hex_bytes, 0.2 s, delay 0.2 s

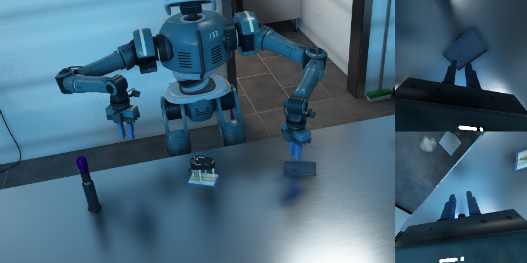R -359 958 1509, 0 100 0, 93 0 -36, 26. L 245 1060 1441, -1 100 1, 47 1 -88, 21. Base. Camera 1130, -6 54 84, 99 10 0

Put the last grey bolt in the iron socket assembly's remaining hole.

800800800800800800C398008088838057EA7E9C02800800800
